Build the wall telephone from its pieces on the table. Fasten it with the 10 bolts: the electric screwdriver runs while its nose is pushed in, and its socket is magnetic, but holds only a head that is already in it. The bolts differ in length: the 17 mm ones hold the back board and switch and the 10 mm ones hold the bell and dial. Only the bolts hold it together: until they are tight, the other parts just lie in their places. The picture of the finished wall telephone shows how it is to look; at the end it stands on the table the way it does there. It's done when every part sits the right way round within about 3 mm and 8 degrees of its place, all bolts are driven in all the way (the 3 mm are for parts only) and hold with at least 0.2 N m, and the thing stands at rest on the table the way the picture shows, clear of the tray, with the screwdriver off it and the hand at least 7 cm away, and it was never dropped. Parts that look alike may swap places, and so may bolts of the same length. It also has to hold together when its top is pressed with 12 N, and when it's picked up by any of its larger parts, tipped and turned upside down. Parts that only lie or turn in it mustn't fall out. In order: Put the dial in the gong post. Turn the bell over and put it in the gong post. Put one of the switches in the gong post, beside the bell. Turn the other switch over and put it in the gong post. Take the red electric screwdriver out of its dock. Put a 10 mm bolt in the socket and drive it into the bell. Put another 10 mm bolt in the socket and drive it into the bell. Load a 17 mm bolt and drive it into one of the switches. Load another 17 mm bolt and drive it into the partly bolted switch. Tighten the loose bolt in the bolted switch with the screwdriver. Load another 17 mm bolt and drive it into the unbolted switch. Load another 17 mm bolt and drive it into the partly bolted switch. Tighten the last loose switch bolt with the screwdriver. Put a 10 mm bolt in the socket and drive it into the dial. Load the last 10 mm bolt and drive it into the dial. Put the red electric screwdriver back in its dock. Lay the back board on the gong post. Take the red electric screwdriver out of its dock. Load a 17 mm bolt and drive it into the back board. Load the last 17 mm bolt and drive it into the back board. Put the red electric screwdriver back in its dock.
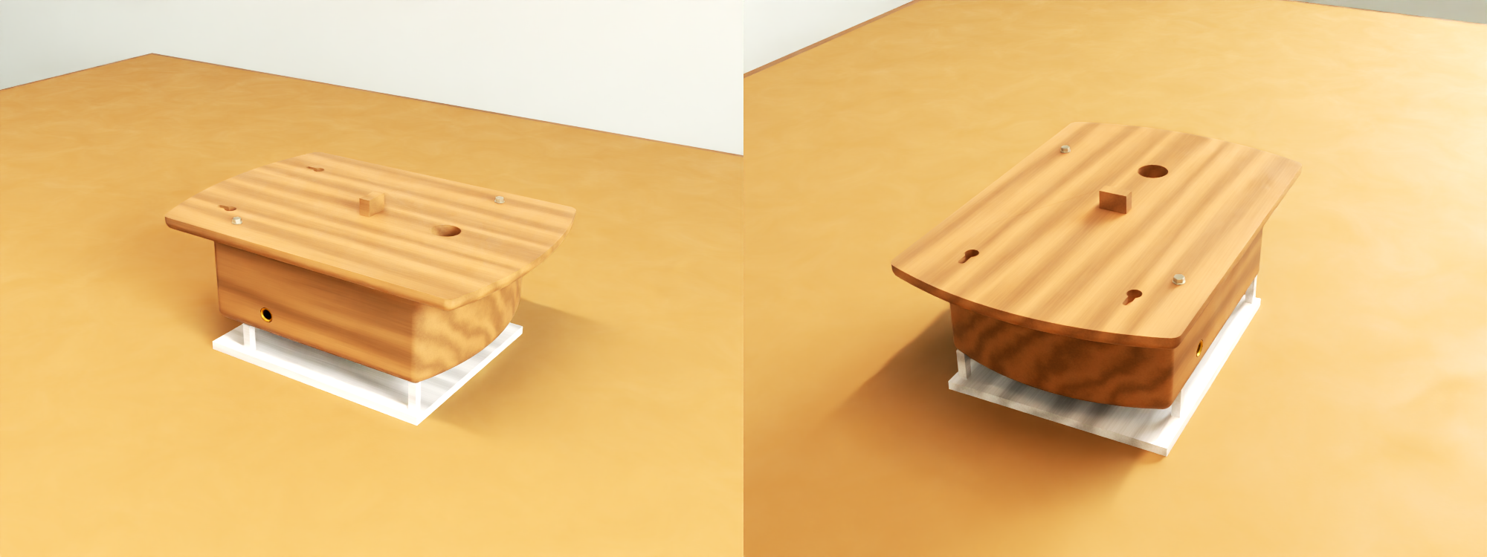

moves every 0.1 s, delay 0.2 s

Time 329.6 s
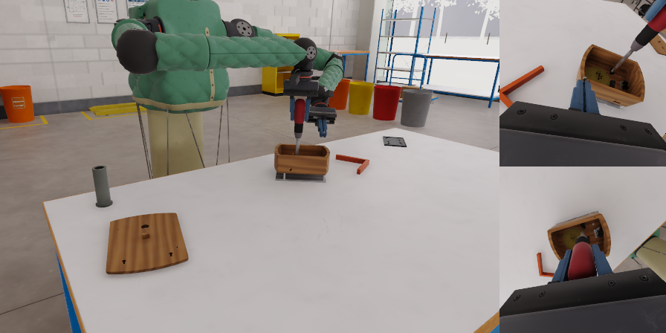C522 R539576547500600501402500517035e425519495 L565597575497551414400495501002e604543741

L488511492497503498500
L493510497
L497508500
R499502501 L498505501
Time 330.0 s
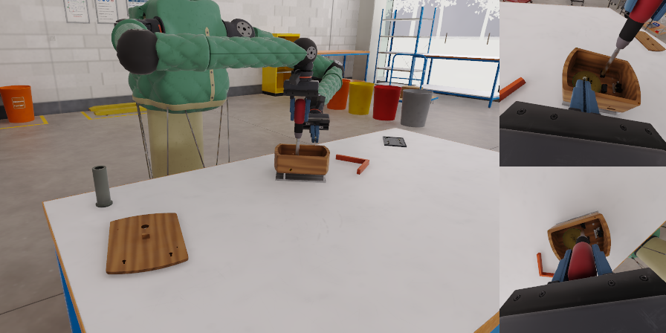C522 R539576547500600501402500517035e425519495 L558601568492545411400500509002e604553734

hold
L499501500
hold
hold
